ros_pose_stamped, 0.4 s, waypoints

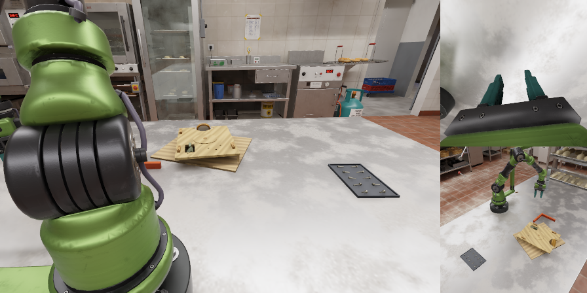R 218 295 78, -2 -8 -100, 77 63 -7, 46. Camera -174 -122 314, 90 -2 -43, -3 -100 -1
pose: {position: {x: 0.2184, y: 0.2947, z: 0.0784}, orientation: {x: 0.427, y: 0.903, z: -0.041, w: 0.010}}
gripper: {position: 0.0459}

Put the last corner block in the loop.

pose: {position: {x: 0.1848, y: 0.3120, z: 0.0553}, orientation: {x: 0.409, y: 0.912, z: -0.041, w: 0.013}}
